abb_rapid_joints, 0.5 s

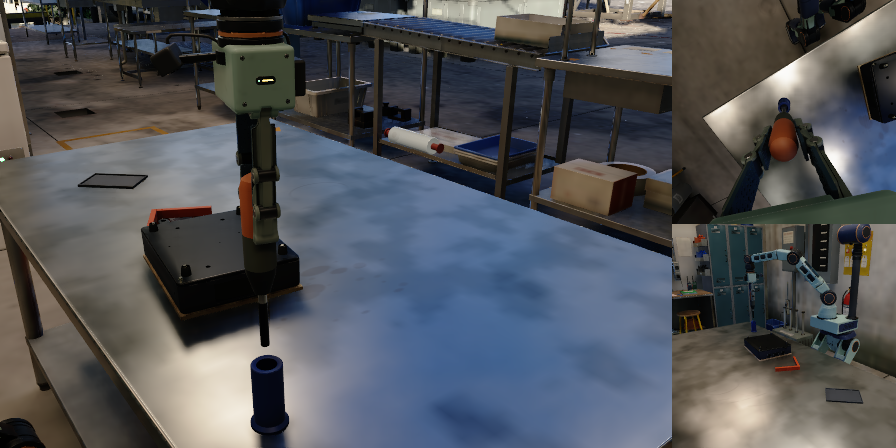R joints 38 36 -23 64 13 83 136, 395 -453 277, -1 0 -100, 25 97 0, 37. Torso joints 282. Base. Camera 84 -1020 532, 55 75 -38, 81 -59 -1
MoveAbsJ [38.1,36.1,-23.3,63.8,13.4,82.7,135.6], vmax, fine, tool0;
g_MoveTo 36.8;
Set_torso [281.8];
Set_base [0.0,0.0,0.0];

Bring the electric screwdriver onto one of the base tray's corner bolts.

MoveAbsJ [38.0,34.9,-22.0,64.9,12.3,82.4,129.6], vmax, fine, tool0;
g_MoveTo 1.2;
Set_base [0.0,0.1,0.0];
